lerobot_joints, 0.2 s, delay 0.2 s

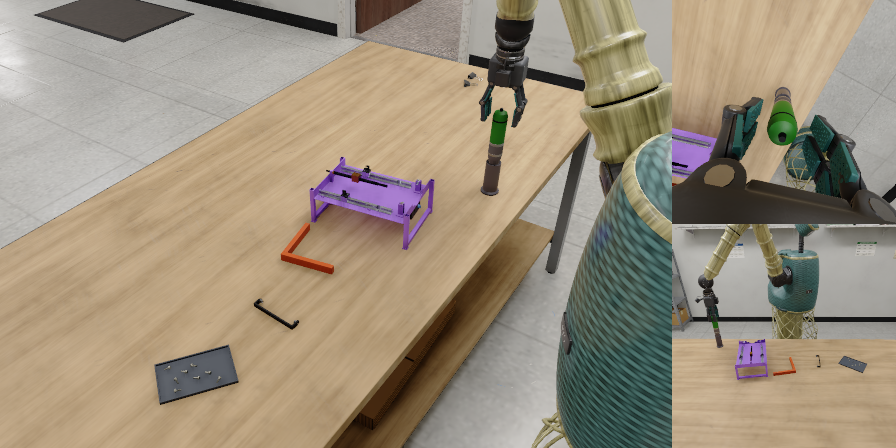R joints 156 22 -74 119 28 -37 12, 241 -765 227, -1 0 -100, -94 33 0, 64. Torso joints 605. Base. Camera 414 646 946, 14 -78 -61, -99 -15 -3
{"j1.pos": 156.0, "j2.pos": 21.7, "j3.pos": -73.6, "j4.pos": 118.8, "j5.pos": 28.3, "j6.pos": -37.4, "j7.pos": 11.6, "grip.pos": 57, "t1.pos": 604.7, "forward.pos": 0.0, "left.pos": 0.0, "turn_left.pos": 0.0}

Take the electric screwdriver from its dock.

{"j1.pos": 155.3, "j2.pos": 25.9, "j3.pos": -71.1, "j4.pos": 119.3, "j5.pos": 29.5, "j6.pos": -32.0, "j7.pos": 10.8, "grip.pos": 57, "t1.pos": 604.8, "forward.pos": 0.0, "left.pos": 0.0, "turn_left.pos": 0.0}
